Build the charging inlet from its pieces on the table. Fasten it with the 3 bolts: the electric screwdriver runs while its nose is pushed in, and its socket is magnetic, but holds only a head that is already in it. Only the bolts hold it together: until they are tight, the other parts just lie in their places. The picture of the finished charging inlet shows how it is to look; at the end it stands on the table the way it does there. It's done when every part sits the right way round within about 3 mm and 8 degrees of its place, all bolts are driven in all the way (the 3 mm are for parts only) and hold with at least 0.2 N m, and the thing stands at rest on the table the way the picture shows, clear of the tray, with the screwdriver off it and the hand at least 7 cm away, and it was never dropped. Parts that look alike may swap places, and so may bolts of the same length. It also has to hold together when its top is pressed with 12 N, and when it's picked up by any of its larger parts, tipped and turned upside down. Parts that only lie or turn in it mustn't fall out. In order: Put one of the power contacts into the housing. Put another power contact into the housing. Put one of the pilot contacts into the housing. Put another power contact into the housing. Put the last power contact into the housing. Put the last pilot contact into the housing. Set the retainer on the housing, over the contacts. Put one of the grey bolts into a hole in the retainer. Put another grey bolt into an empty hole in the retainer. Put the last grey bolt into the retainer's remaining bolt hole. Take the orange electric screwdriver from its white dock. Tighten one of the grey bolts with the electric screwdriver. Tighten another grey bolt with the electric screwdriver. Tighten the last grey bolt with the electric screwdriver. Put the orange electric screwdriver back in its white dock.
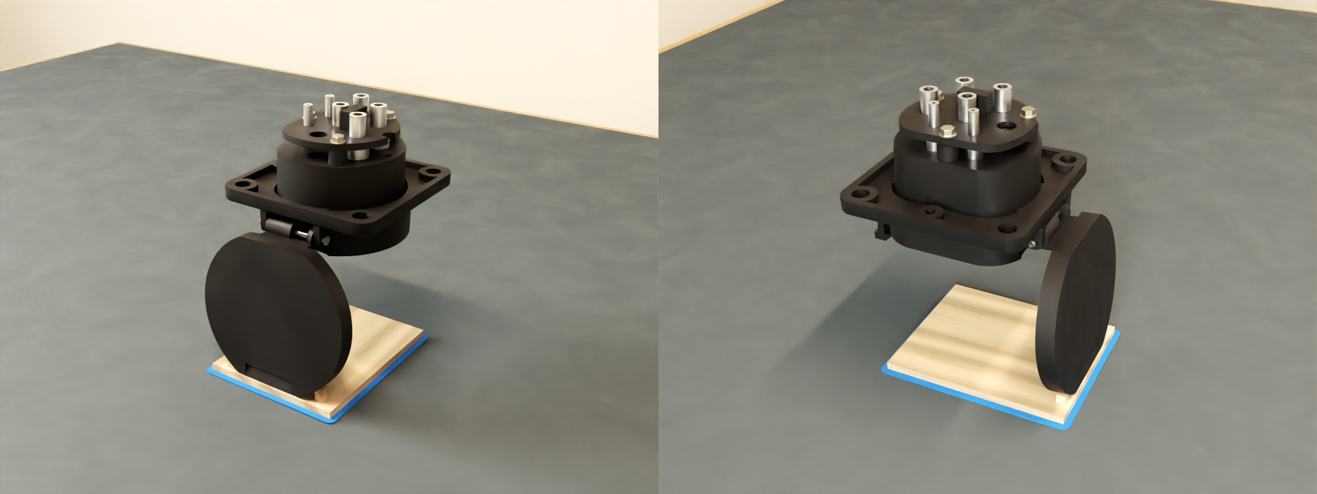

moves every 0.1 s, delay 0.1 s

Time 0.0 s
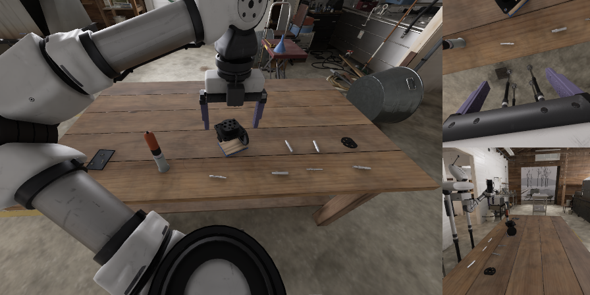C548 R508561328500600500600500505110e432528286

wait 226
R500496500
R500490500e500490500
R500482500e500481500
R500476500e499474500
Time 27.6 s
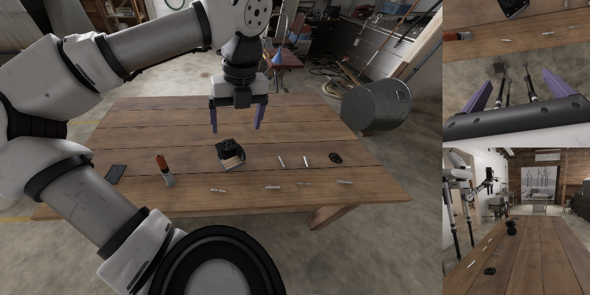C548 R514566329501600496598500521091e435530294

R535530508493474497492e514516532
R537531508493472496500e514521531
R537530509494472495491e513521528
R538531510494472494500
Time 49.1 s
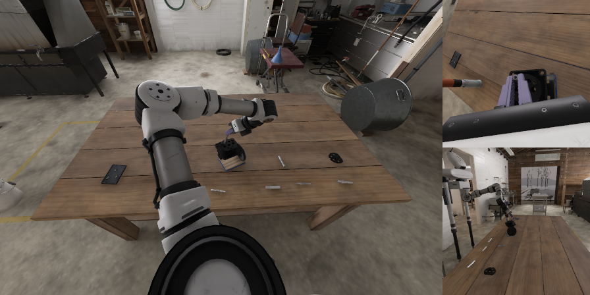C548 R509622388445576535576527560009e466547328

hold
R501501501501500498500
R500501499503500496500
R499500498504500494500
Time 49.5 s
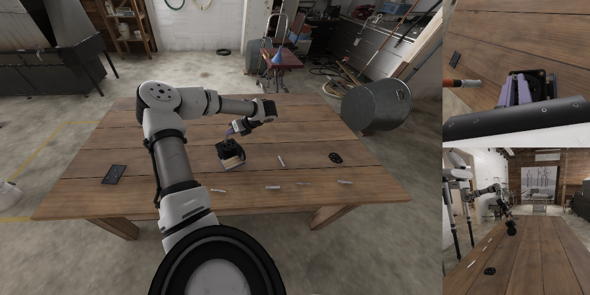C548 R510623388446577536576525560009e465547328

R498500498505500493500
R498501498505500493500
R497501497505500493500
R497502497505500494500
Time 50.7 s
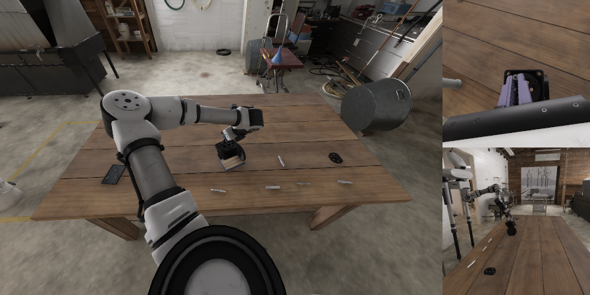C548 R507626385463579548578499562009e452548321

R500505500
R500505500
R500506500
R500506500
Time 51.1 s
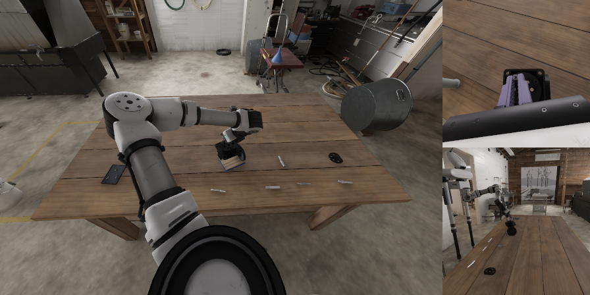C548 R506628385463579548578499562009e452550321

R500506500
R500506500
R500506500
R500506500
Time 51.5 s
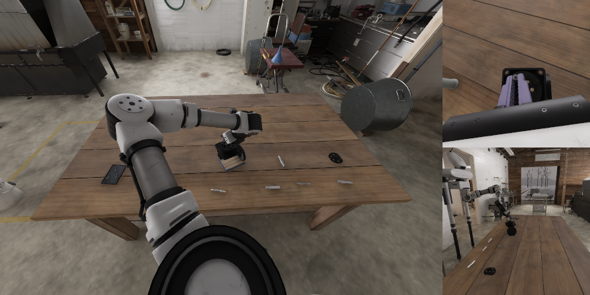C548 R506631385463579548578499562009e452551322

R500505500
R500504500
R499504500
R499503499
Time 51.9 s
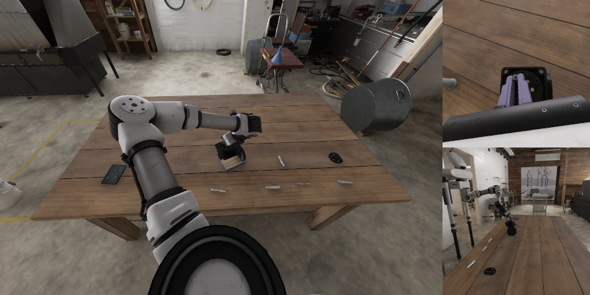C548 R506633385463579548578499562009e452552322

R500503499
R500503500
hold
hold
hold
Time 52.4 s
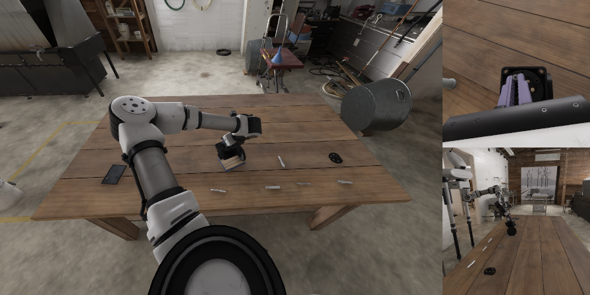C548 R506633385462579549578499562009e452552323

hold
hold
R500504500
R500505500
R500506500
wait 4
R500506500499500500514
R499506500499500500505
hold
hold
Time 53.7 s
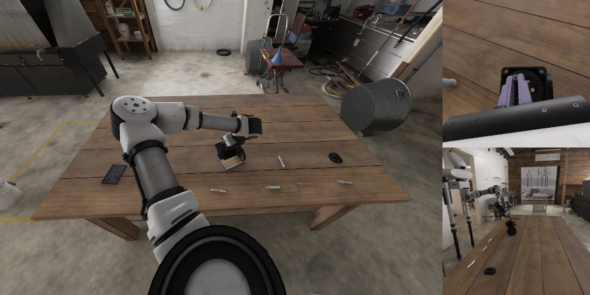C548 R506633385462578549578499562009e453552323

hold
hold
hold
hold
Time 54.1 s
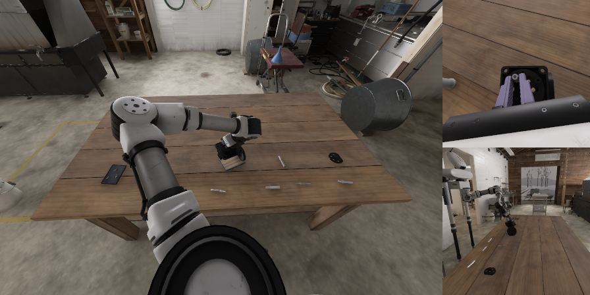C548 R506634385462579548578500562014e452553323

hold
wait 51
R501496499
R502488498
R503480496
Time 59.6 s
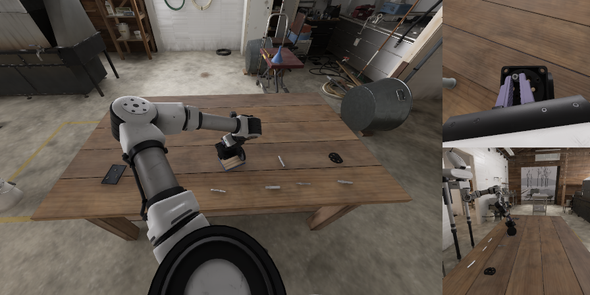C548 R507632385462579548578499562014e452551322

R505476494
R506477493
R505481494
R504488496
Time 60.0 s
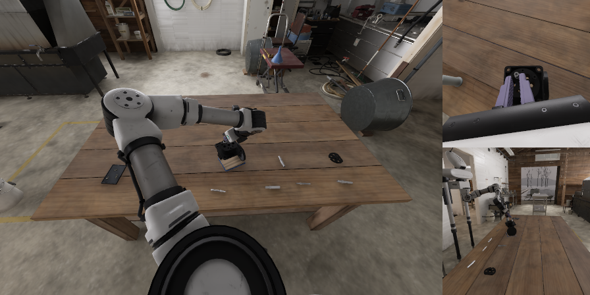C548 R509623382462579548578499562014e452546321

R502495498
hold
hold
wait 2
B500497500
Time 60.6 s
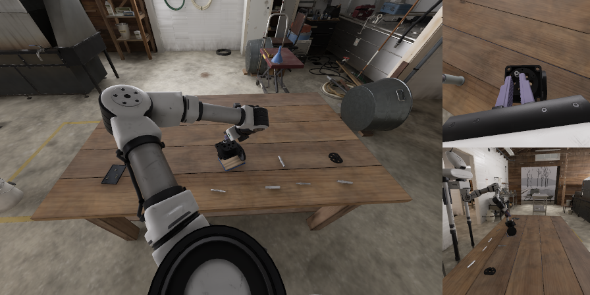C548 R509622382462579548578499562014e453545320

B501493500
B503487500
B504482500
B504477500
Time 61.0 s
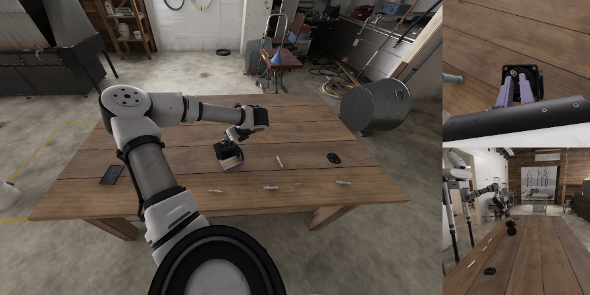C548 R509622382462579548578499562014e453545320

B505472500
B506468501
B507464501
B507461501
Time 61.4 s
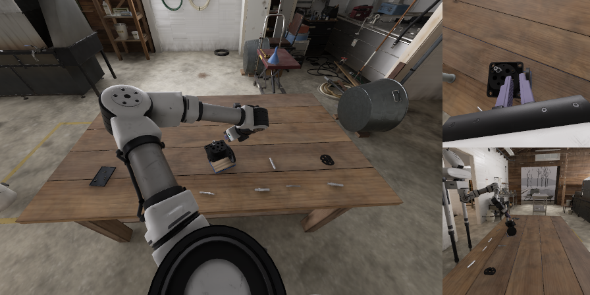C548 R509622382462579548578499562014e453545320

B507459500
B508457500
B508456500
B508455501
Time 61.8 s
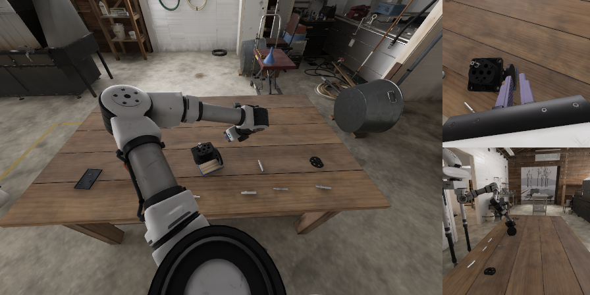C548 R509622382462579548578499562014e453545320

B508456501
B508456500
B508458500
B508459500
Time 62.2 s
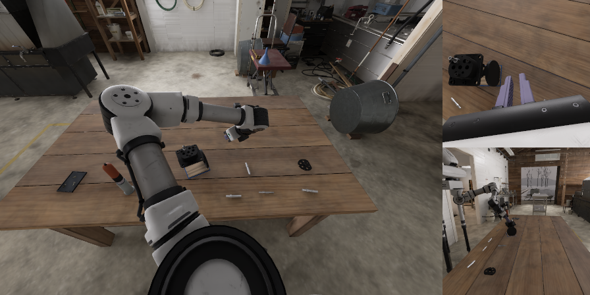C548 R509622382462579548578500562014e453545320

B507462501
B506466501
B505470500
B505474500
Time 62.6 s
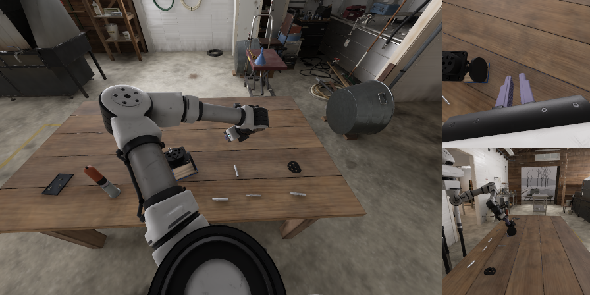C548 R509622382462579548578500562014e453545320

B504478500
B503483500
B502489500
B501494500
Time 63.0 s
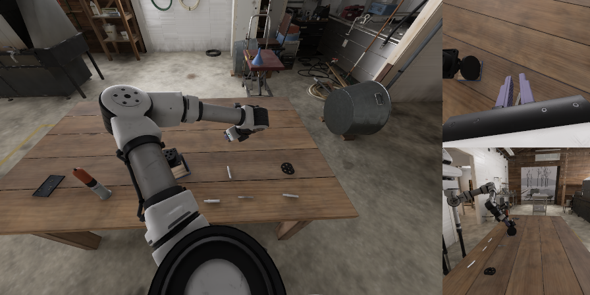C548 R509622382462579548578500562014e452545320

hold
hold
hold
hold
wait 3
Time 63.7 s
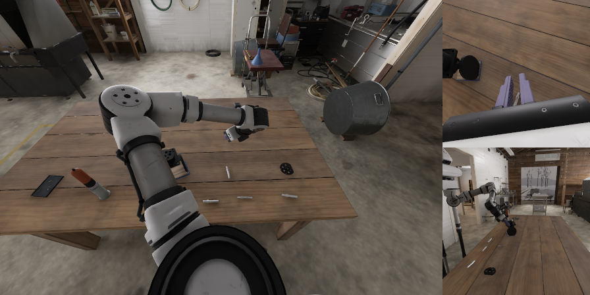C548 R509622382462579548578499562014e453545320

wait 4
R503502497498499498504
R508507491494496495500
R515513484490493491503
R522519477486491487500
R527522472484489483500
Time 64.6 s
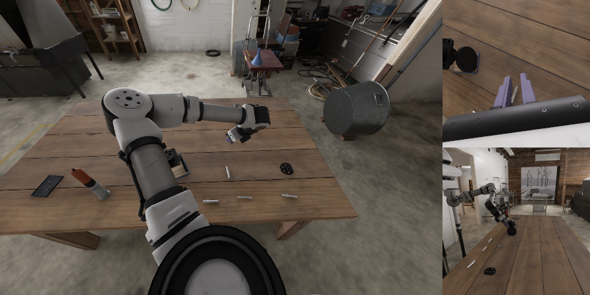C548 R514626377467587537574499567018e453550322

R530523470483487481500
R531523470482487480504
R532523470483487479500
R533523471484487478506
